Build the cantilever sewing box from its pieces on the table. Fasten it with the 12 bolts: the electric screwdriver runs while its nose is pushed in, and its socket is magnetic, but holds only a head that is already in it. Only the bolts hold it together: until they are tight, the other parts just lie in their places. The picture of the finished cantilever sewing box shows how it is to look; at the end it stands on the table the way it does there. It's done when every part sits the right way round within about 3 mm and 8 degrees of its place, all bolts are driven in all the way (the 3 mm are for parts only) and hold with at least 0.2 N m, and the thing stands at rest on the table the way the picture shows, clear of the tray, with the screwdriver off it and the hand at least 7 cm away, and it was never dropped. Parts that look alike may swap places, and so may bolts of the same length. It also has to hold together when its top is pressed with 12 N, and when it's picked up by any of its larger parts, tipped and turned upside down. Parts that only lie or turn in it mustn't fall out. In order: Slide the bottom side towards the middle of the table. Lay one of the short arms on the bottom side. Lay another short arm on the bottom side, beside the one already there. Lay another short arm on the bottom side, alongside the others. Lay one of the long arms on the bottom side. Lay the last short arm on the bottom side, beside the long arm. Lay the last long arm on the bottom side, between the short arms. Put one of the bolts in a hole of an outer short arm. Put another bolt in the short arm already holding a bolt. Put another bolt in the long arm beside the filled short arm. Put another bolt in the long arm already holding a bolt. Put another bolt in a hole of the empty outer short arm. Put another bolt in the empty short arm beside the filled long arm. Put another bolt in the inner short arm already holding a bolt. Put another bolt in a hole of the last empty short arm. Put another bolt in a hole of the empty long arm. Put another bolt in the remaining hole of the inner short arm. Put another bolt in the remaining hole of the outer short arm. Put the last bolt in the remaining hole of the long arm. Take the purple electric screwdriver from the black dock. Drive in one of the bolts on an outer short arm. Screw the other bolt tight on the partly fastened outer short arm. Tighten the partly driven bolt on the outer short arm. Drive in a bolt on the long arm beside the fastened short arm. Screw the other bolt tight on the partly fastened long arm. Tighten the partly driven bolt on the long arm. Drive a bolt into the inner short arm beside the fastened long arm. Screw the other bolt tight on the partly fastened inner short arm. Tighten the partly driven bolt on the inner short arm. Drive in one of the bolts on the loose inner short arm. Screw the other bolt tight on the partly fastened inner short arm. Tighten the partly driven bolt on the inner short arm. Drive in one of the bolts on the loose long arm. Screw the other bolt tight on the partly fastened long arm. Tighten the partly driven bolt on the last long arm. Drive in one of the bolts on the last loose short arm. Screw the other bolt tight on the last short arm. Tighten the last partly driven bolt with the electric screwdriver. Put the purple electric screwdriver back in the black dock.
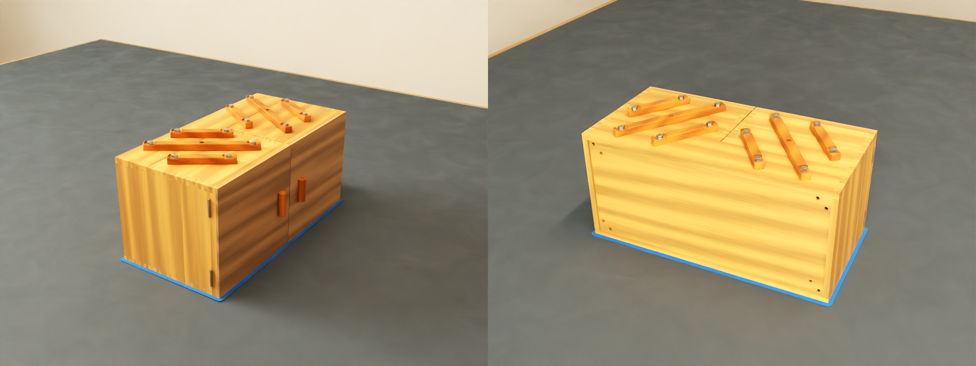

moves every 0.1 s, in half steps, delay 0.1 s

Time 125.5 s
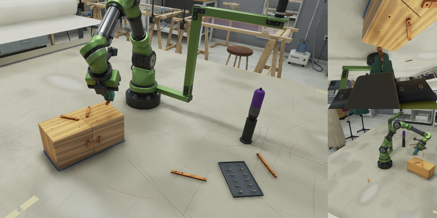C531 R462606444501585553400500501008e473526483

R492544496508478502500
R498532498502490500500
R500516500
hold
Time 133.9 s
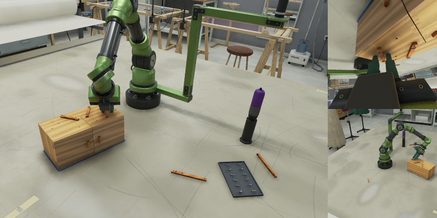C531 R460616444492582556401500487019e472529478

R504484498498496500500
R513474489494492498510
R531476472488480497500
R546486458482470495510
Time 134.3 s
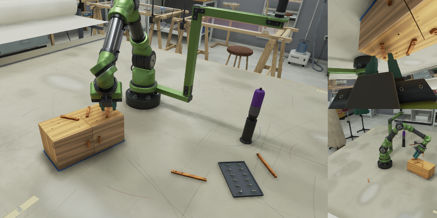C531 R462613442490584553402500482029e473528480

R556502453478466493500
R558514453476464491509
R560518451475462489500
R561516449477464487509
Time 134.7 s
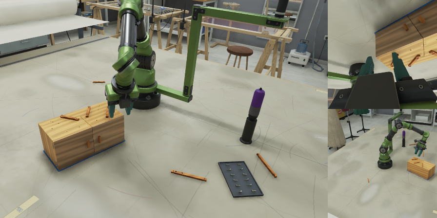C531 R474614432484592535410500457046e477526481

R561514449479464487500
R563514449479464485509
R566514451479464483500
R566514455481464483509
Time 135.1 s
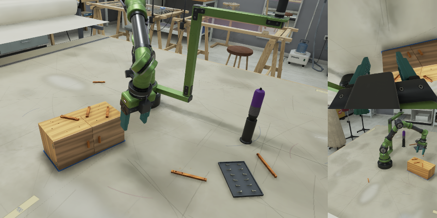C531 R489617420487598514427500432064e480527480

R564512455483464481500
R562512455485464481509
R560512457485464479500
R560512459487464479508
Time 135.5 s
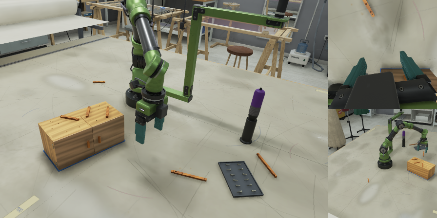C531 R501619412497600502445500416082e480528478

R558512459489464479500e481524471
R556510461491466478504
R544506468493474482500
R529504477495484488500
